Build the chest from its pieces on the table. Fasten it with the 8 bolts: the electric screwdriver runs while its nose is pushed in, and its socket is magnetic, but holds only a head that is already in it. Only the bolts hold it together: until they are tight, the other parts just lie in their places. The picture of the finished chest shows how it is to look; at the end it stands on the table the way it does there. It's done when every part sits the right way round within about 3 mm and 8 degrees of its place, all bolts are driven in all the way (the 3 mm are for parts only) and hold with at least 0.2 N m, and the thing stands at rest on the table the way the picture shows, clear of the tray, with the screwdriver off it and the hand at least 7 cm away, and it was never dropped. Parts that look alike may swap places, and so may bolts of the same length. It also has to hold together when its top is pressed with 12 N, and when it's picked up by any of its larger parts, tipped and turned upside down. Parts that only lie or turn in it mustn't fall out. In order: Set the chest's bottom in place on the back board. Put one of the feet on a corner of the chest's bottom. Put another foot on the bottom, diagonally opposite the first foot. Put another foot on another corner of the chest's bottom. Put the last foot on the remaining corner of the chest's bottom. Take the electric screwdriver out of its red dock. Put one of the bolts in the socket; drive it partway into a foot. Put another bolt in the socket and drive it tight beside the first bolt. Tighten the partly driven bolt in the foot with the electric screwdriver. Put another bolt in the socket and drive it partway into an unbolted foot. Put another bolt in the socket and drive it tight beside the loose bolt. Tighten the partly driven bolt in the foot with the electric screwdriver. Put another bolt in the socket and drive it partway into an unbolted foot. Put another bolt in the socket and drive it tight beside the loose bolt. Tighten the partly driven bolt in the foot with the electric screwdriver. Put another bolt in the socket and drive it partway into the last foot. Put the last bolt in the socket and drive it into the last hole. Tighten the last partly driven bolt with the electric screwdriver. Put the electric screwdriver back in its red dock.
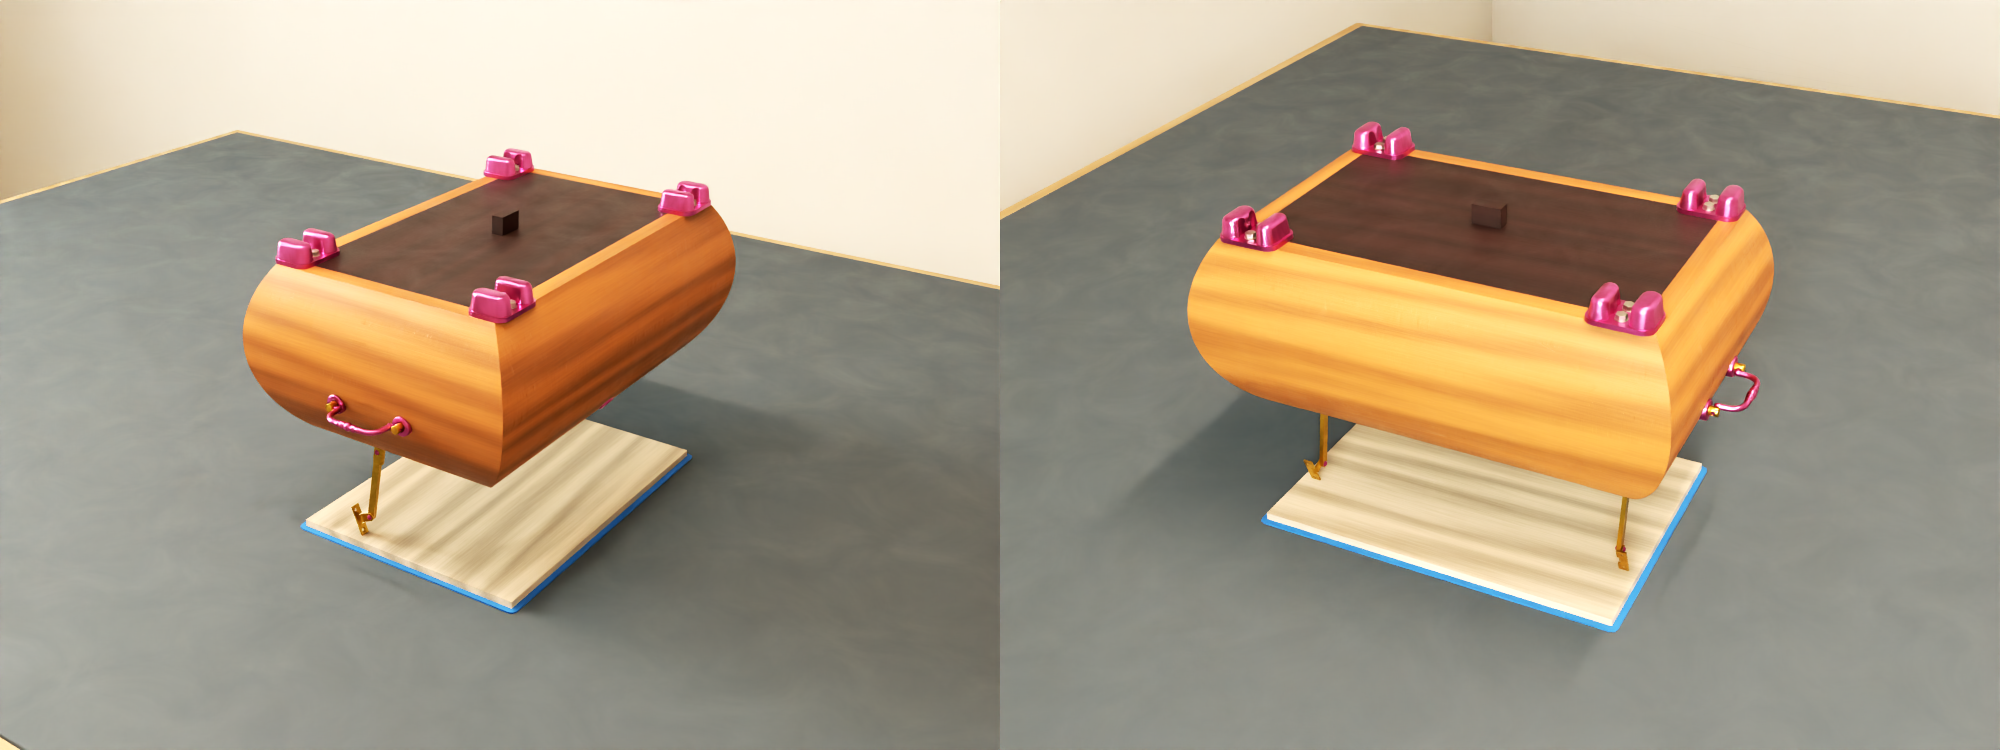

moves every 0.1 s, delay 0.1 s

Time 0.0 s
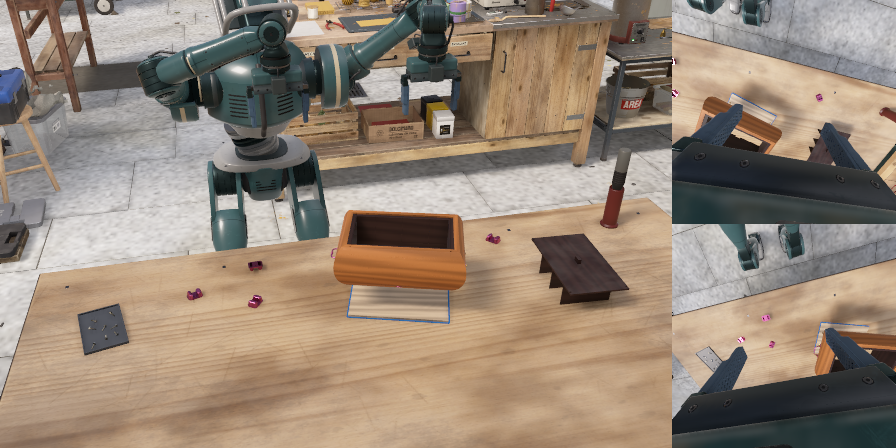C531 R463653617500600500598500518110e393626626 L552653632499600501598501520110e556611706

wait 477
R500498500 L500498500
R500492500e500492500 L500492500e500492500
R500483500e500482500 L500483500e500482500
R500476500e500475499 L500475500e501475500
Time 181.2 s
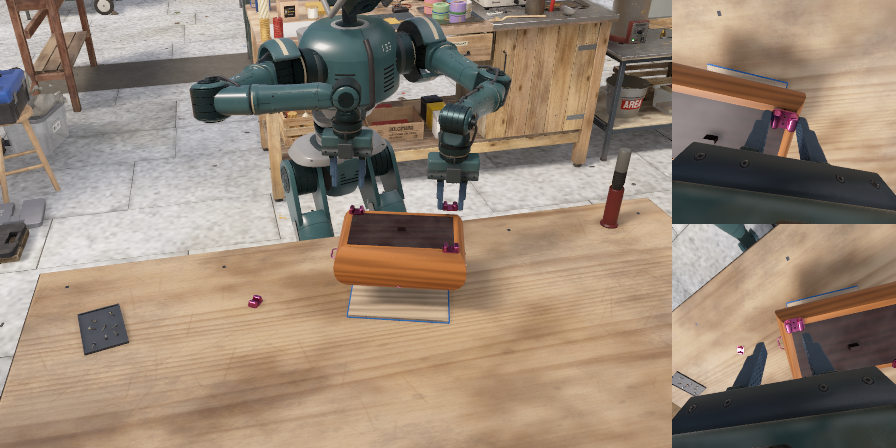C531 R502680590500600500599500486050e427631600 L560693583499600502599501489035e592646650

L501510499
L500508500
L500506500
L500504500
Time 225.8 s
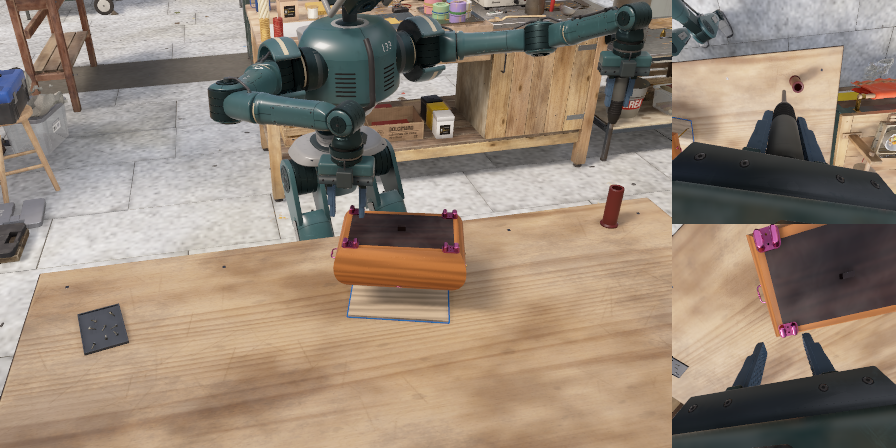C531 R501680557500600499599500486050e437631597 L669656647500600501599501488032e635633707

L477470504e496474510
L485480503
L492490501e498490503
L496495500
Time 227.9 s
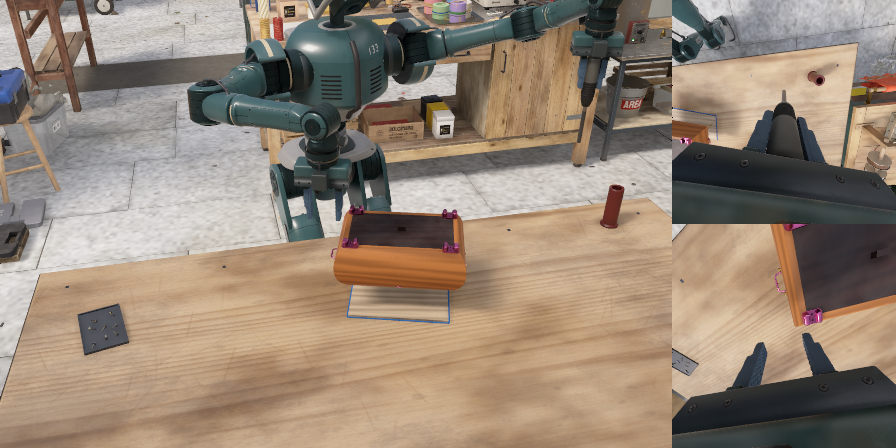C531 R487680554500600500599500483050e424631596 L648644641499600501599501486032e624622705

B492464485
B492464486
B492464486
B492466486
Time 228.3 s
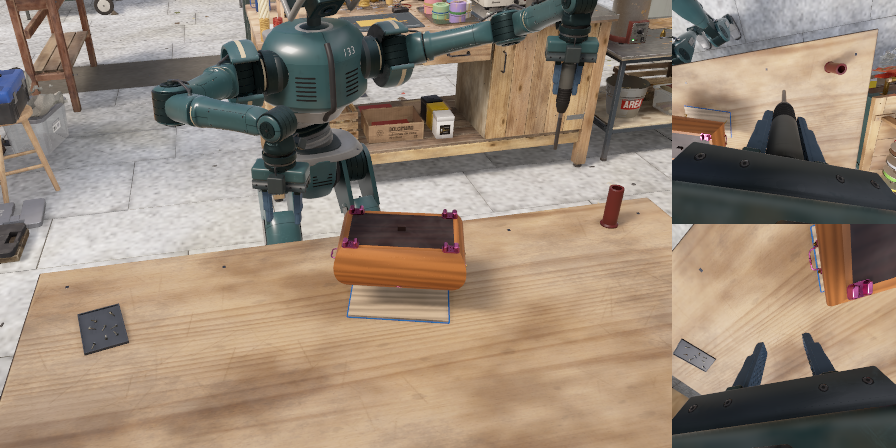C531 R465680552500600500598500479050e404631597 L630644632499600501598501481032e608622697

B492469487
B493472489
B495476491
B496482492
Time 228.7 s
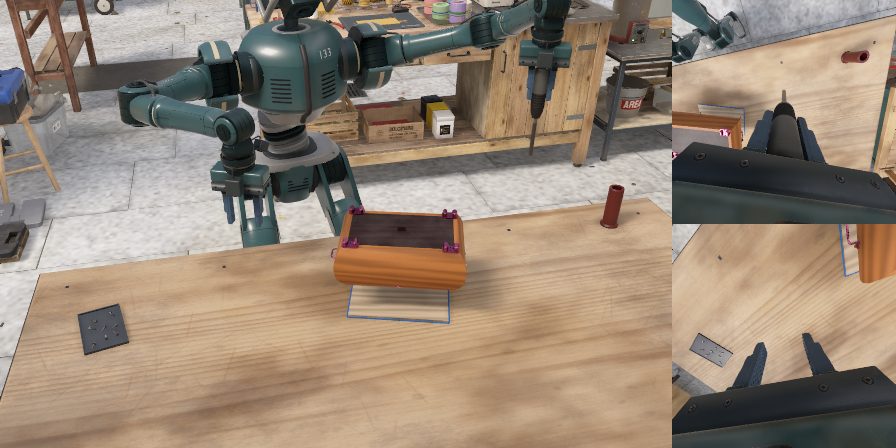C531 R446680551500600500597500475050e386631598 L613644625499600501597501478032e594622690

B497488494
B499494497
B500497499
R501500500 B500494498
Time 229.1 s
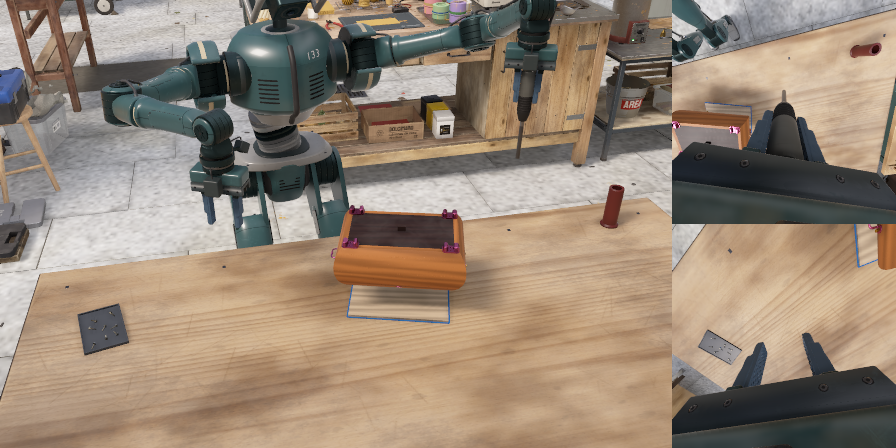C531 R437680550500600500596500474050e379631598 L606644621499600501597501476032e588622687

B500488496
B499482493
B499476491
B499471489
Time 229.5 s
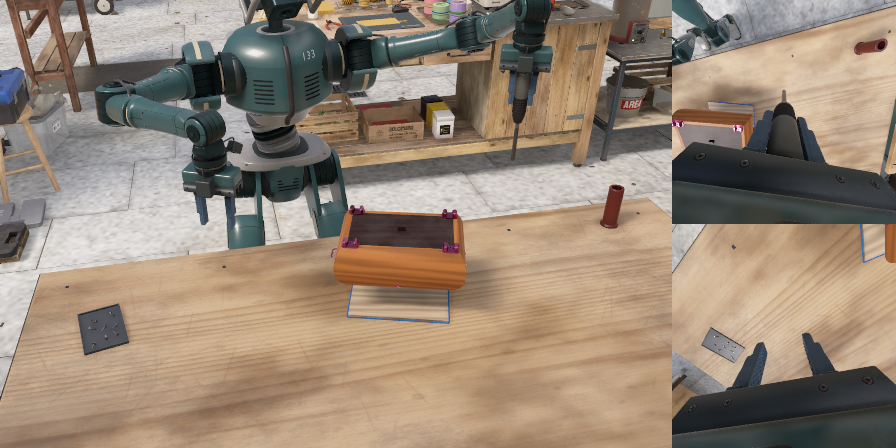C531 R432680549500600500596500473050e374631598 L601644619499600501597501475032e584622684

B499468487
B499466486
B499464486
B498463486
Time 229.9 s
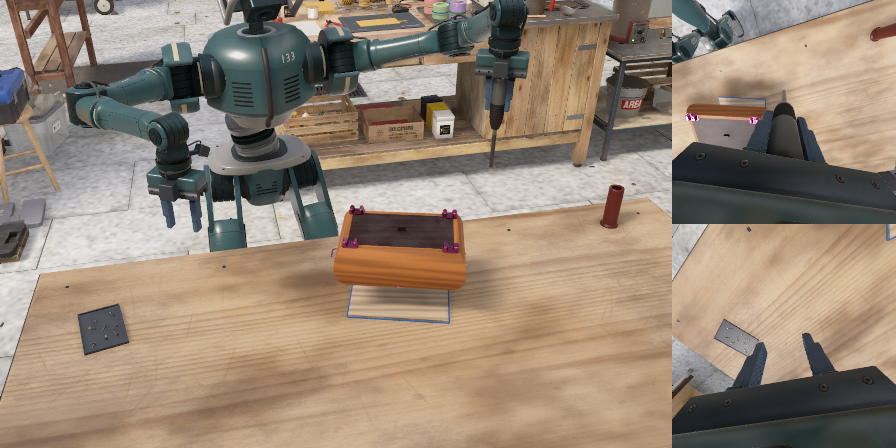C531 R414680547500600500595500469050e357631598 L585644610499600501596501471032e571622676

B498464486
B499466486
B499468487
B499472488
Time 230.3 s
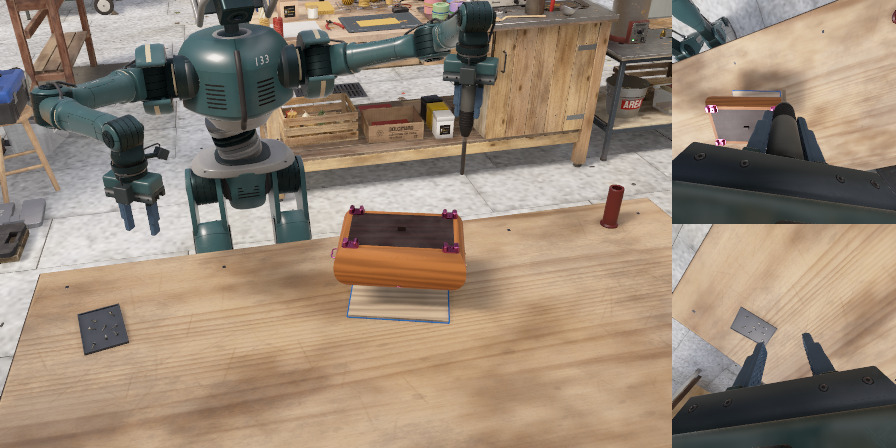C531 R392680545500600500594500465050e338631598 L567644601499600501595501467032e555622667

B499476490
B499481493
B500487495
B500493497
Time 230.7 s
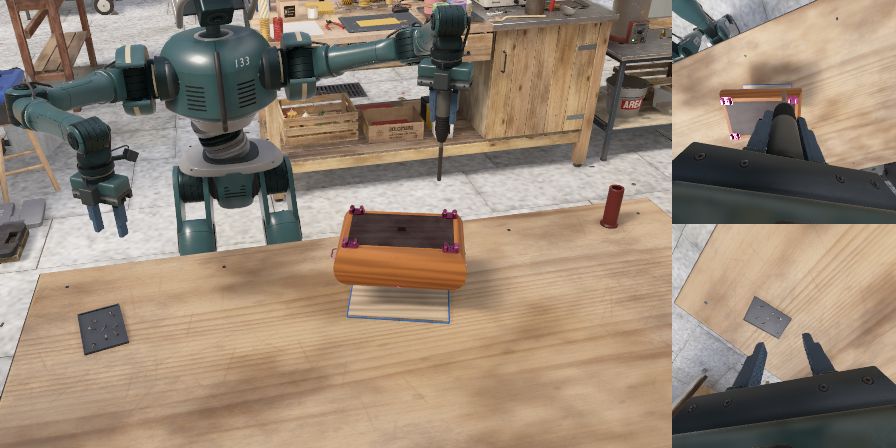C531 R378680544500600500593500462050e325631598 L553644594499600501594501465032e544622662

hold
hold
hold
hold
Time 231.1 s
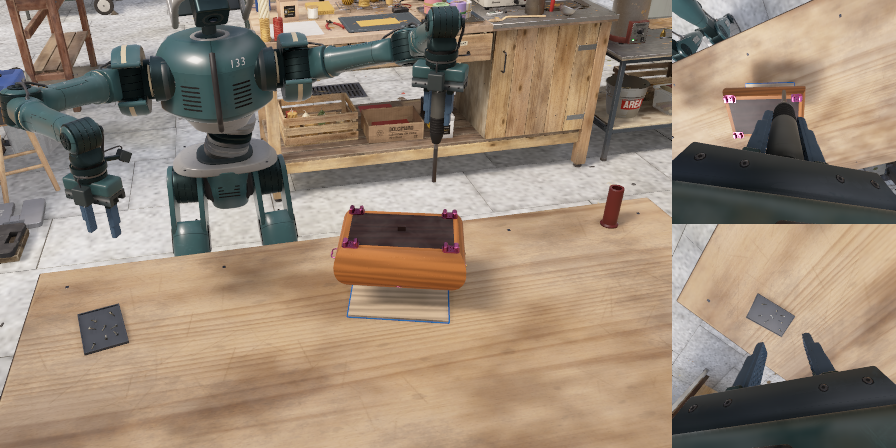C531 R375680544500600500592500462050e323631599 L551644593499600501593501464032e542622661

hold
hold
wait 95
R499503500500500500497
R497510500500499500507
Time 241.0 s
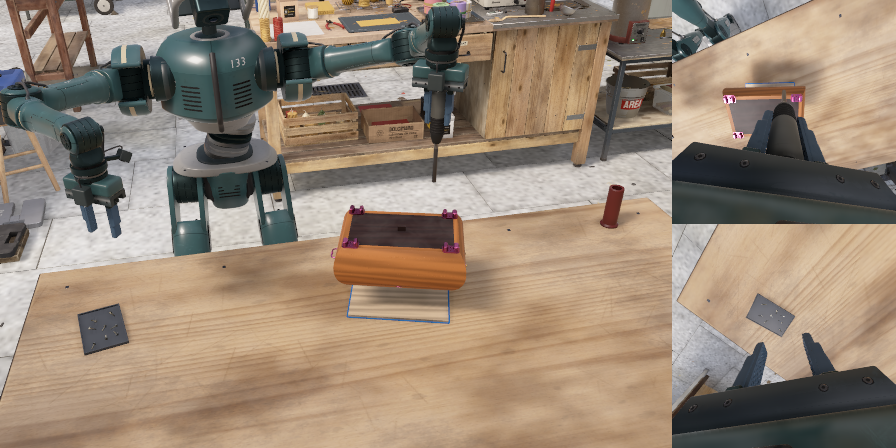C531 R375680544500600500592500462050e323631599 L551644593499600501593501464032e542622661

R494521499500498500493
R492533498500497500500
R490542498500497500489
R488546498500496500500
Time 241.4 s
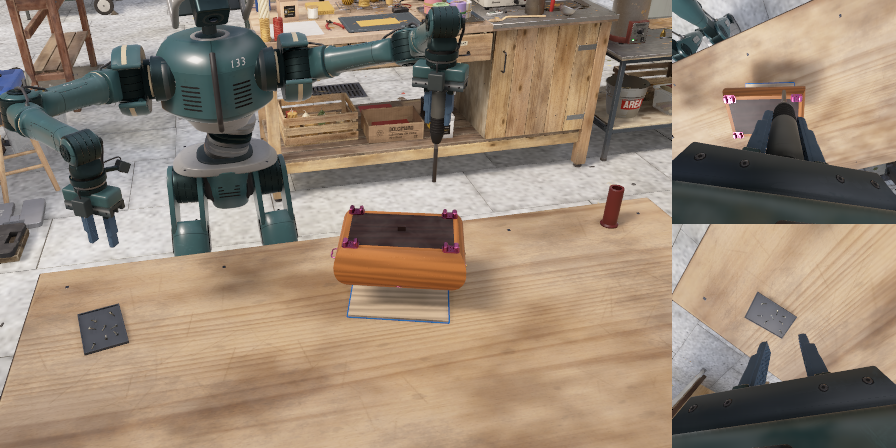C531 R373689543500600500593500464040e322635599 L551644593499600501593501464032e542622661

R487548498500496500492
R487549498500496500500
R488550499499496500493
R489549499499496500500
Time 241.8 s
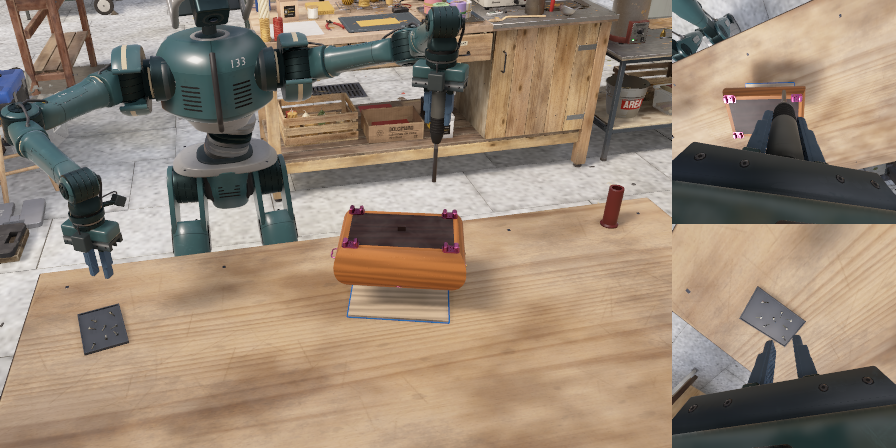C531 R368709543499600500595501470025e320643600 L551644593499600501593501464032e542622661

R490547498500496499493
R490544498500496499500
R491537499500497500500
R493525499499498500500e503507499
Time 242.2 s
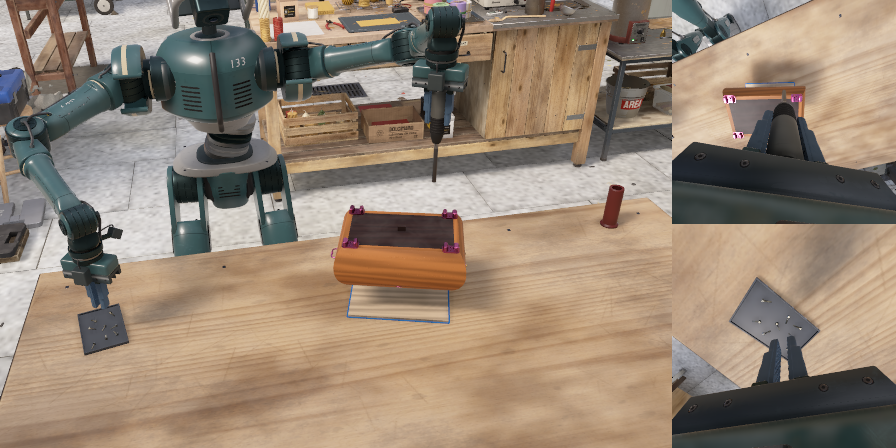C531 R364729542500600500597500475011e320652600 L551644593499600501593501464032e542622661

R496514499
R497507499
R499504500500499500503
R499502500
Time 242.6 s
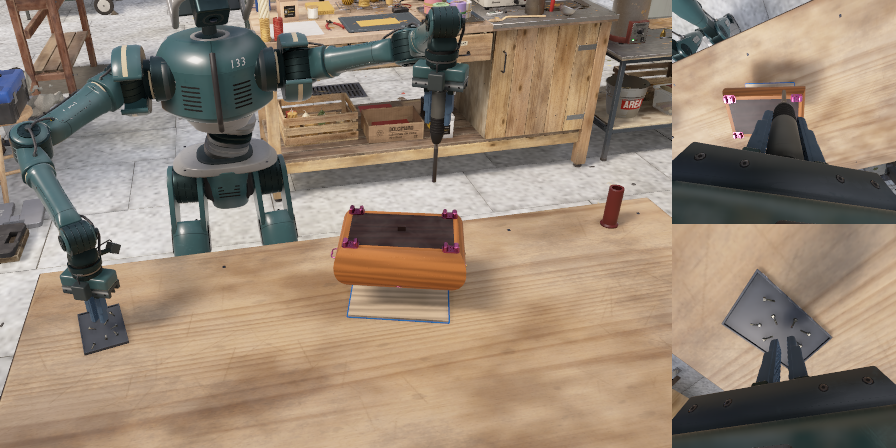C531 R361737542500600499597500477011e321655600 L551644593499600501593501464032e542622661

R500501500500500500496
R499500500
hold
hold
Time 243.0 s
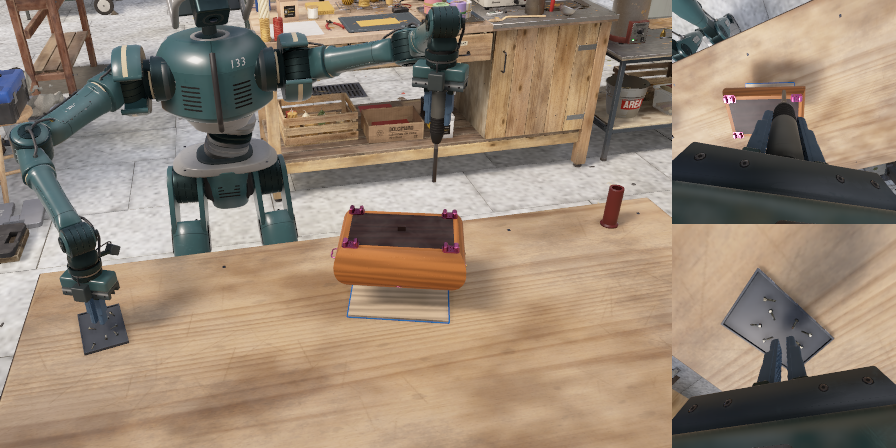C531 R361738542500600499597500478009e321655600 L551644593499600501593501464032e542622661

hold
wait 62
R500500504500498500500
R499500511500494500500
R498499516500492500500
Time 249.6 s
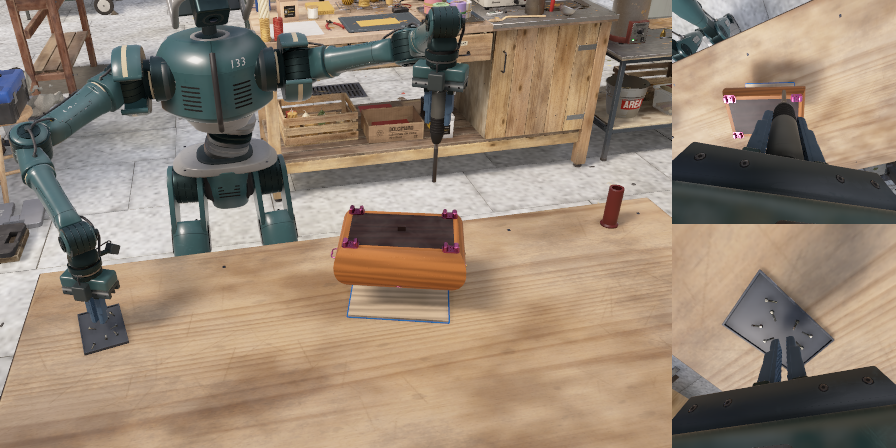C531 R361737543500600499598500480009e321655600 L551644593499600501593501464032e542622661

R499499516500492500500
R499500512500494500500
R500500507500496500500
R499500504
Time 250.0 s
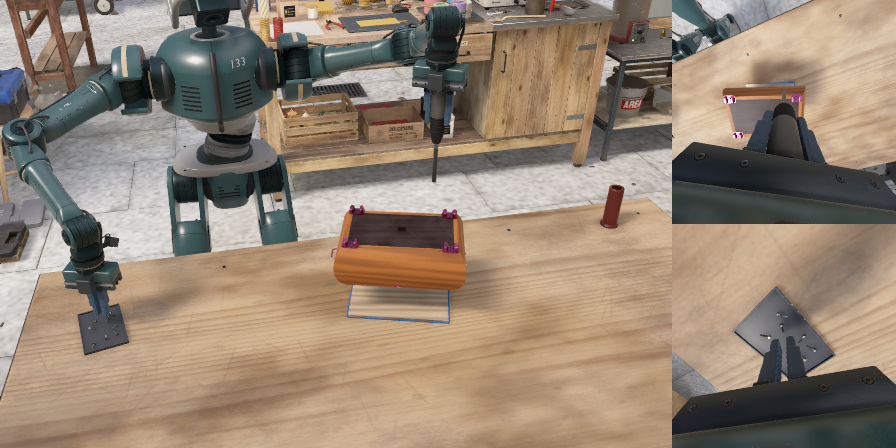C531 R361737548500600499599500490009e316654603 L551644593499600501593501464032e542622661

R500500502501499500500
hold
hold
hold
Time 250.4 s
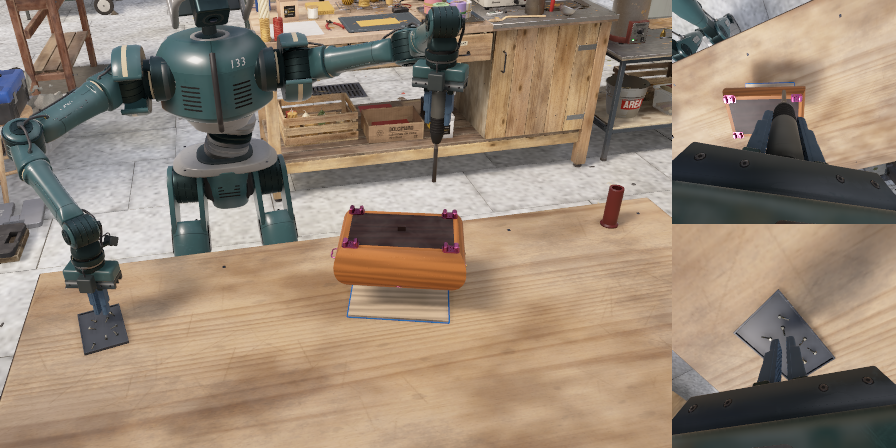C531 R361737549500600500600500491009e316654603 L551644593499600501593501464032e542622661

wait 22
R500501500
R500507500
R500513500
R500514501
R500512501
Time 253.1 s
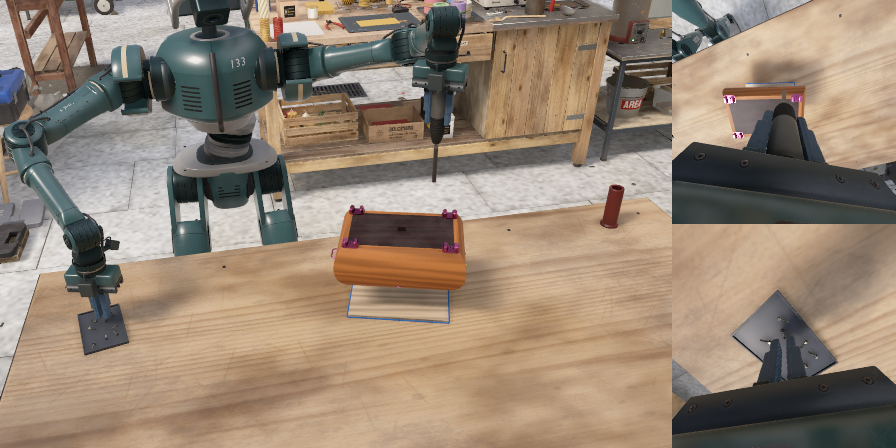C531 R361741549500600500600500491009e317655603 L551644593499600501593501464032e542622661

R500510500
R500507499
R500504499
R500502500
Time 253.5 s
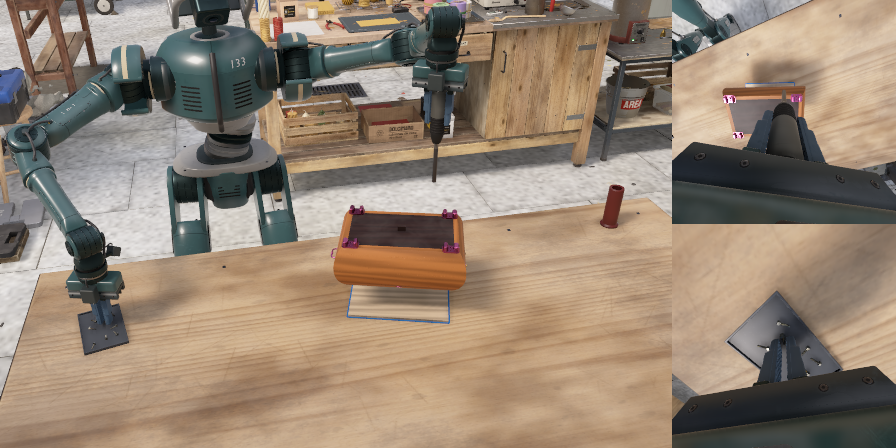C531 R361744549500600500600500491009e318657602 L551644593499600501593501464032e542622661

hold
R500500500500500500491
hold
hold
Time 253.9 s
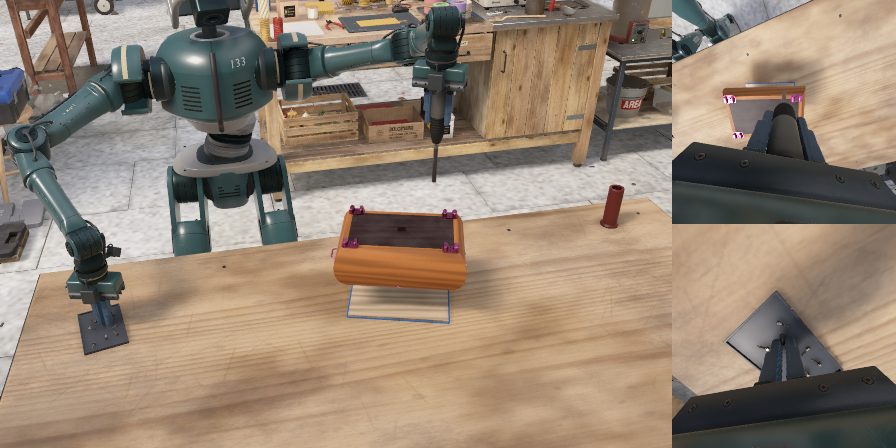C531 R361745549500600500600500491003e318657602 L551644593499600501593501464032e542622661

hold
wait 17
R501499500 L498499500
R502492501500500499500 L490498500
R507484503500502497500 L480498500e500496503
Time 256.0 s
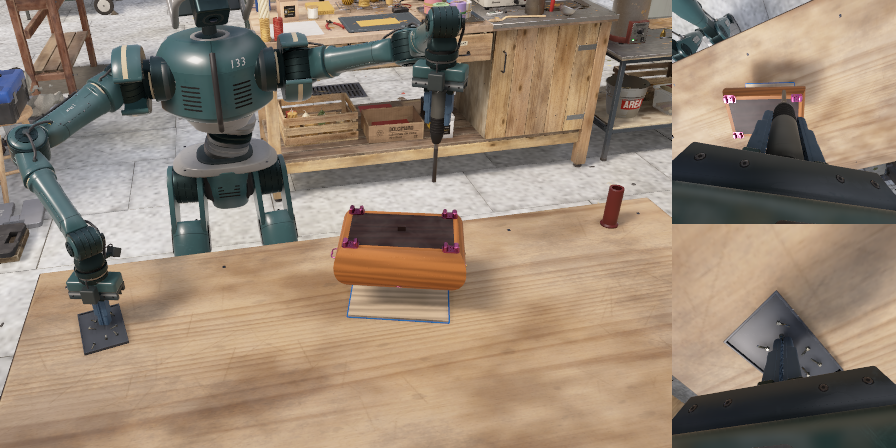C531 R361745549500600500600500491002e318657602 L551644593499600501593501464032e542622661

R520479508502507492500 L467497500e499490505
R536478513505511487500 L456497500e498487505
R546478515507513485500 L448497501
R551479517508514484500 L445497502e496492497
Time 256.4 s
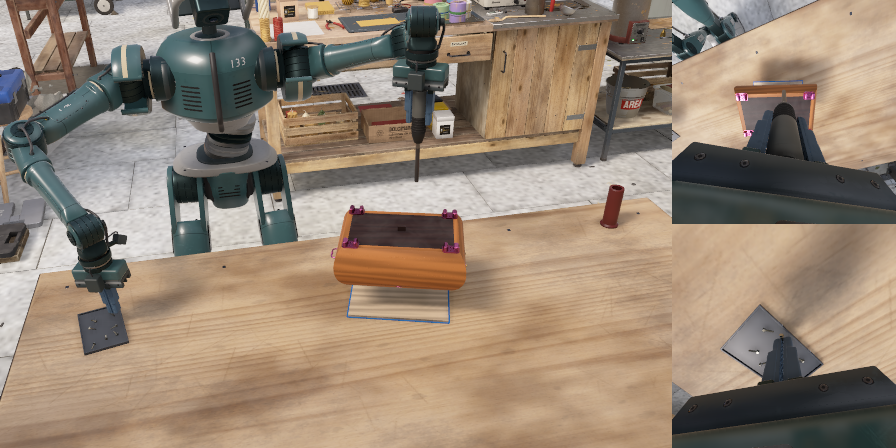C531 R369737552511599503598490482002e316655603 L538644593500600501593501464032e541619662

R553479519509515484500 L444496502
R552478519509514483500 L444496502
R551479519510513483500 L446495501
R550480519511513484500 L447495501e488487485
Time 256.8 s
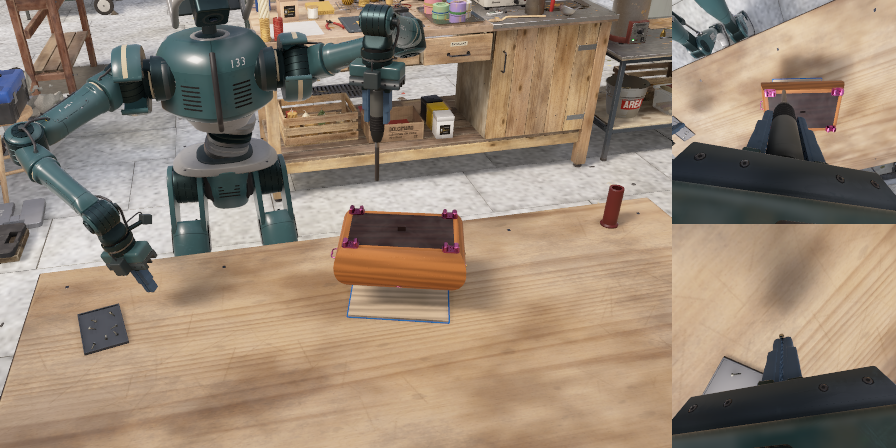C531 R391727560535593510587472460002e317656603 L515642594500600501593500464032e539616659

R550479519512513485500 L445495500
R549478519513512485500 L444496499
R549477519513512484500e509507496 L446497498
R550476519514511485500 L453498499e481487482
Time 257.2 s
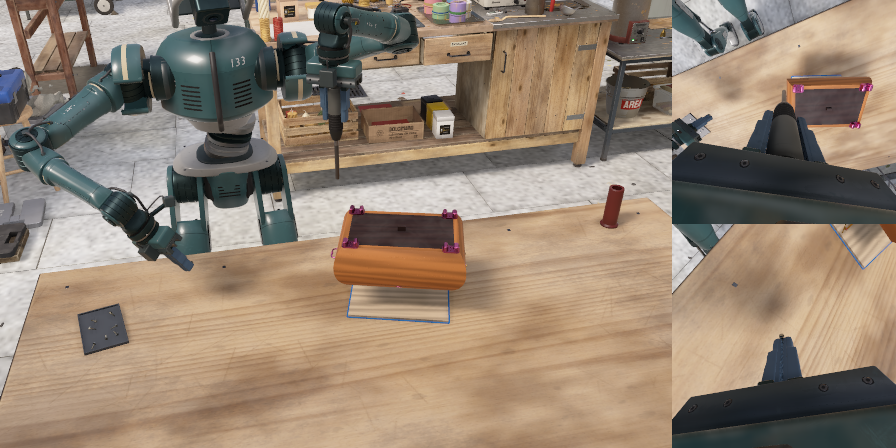C531 R412719568557581516570463439002e320659602 L492641594500600501593501464032e533611652

R550477520515510485500 L468500501
R550477521515510485500 L484502501
R549477520516509485500 L493503500
R548477520516508486500 L496501500
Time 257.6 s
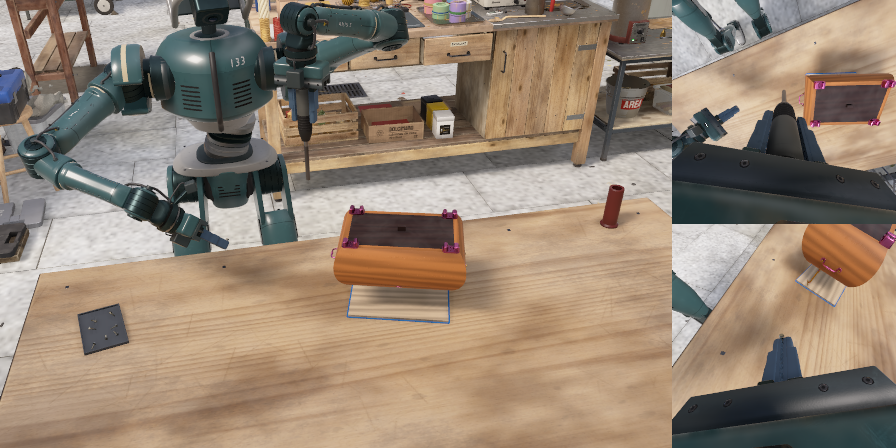C531 R433709576575562521551465422002e326663600 L478641594500600501593501464032e528607646

R548477519517507486500 L498500500
R549476519517507486500 L499500500
R548476519518506486500
R546476520518505486500
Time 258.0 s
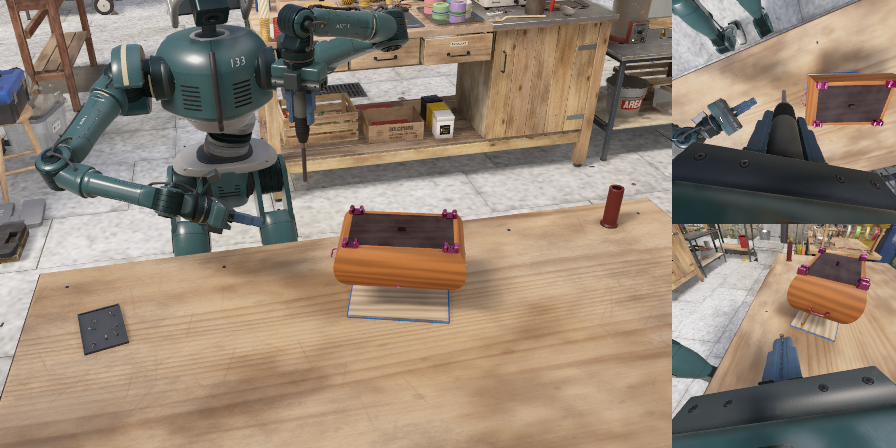C531 R454699584588540525536477410002e335671598 L477642593499600501593501464032e527607646

R544478519517504487500e530521502
R541481517515503489500
R530486511511502492500
R517491506507501494500
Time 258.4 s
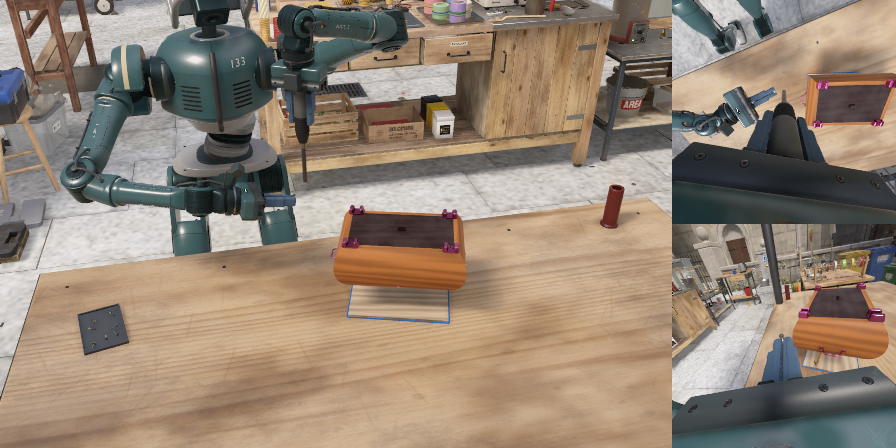C531 R473690592595516527528495404002e348679599 L477642593499600501593501464032e527608646

R508494503504501497500
R504497501502500499500
R502498501501500499500
hold
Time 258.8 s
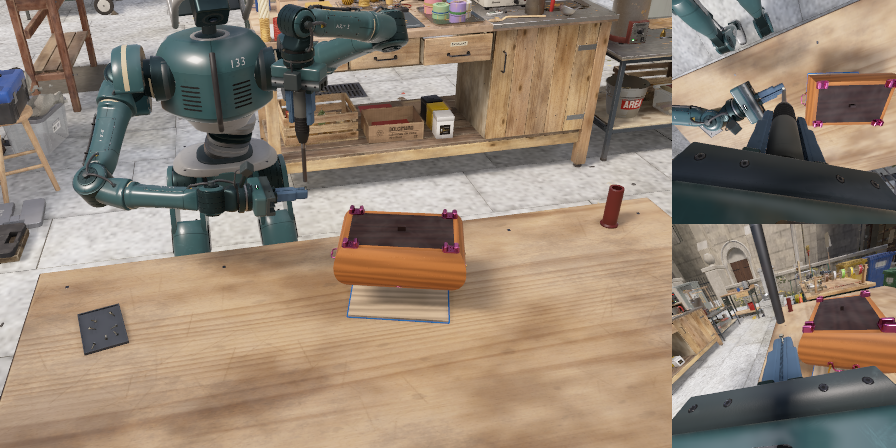C531 R478687594596509527527501404002e352682600 L477642593499600501593501464032e527608646

hold
hold
hold
hold
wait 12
